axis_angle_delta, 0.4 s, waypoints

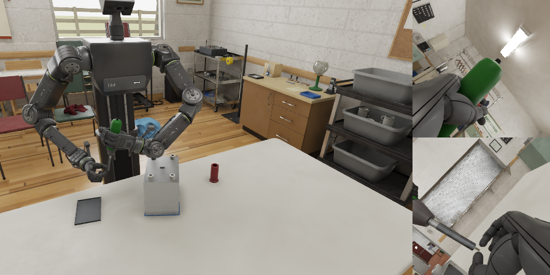R 388 -177 174, 64 77 0, 77 -64 -1, 4, tips 15 28 91, 15 51 92, 5 37 61, -8 34 53, -18 32 49. L 375 -165 355, -74 -58 35, -67 69 -28, 0, tips 14 -47 101, 17 -63 104, 4 -37 104, -10 -50 102, -23 -51 91. Base. Camera 1340 -369 791, -74 51 -44, 54 84 5

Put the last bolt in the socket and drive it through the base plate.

right position: -0.1 -2.6 -0.5; gripper: 0.4; thumb: 0.0 0.0 0.0; index: 0.0 0.0 0.0; middle: 0.0 0.0 0.1; ring: 0.0 0.0 0.2; little: 0.0 0.0 0.1
left position: 0.1 0.2 1.0; rotation: 0.39 -0.92 0.00 0.3; thumb: 0.0 -2.4 -1.3; index: 0.0 0.6 0.0; middle: 0.1 1.0 -0.5; ring: 0.0 0.0 0.0; little: 0.0 0.0 0.0
base: 0.0 0.0 0.0
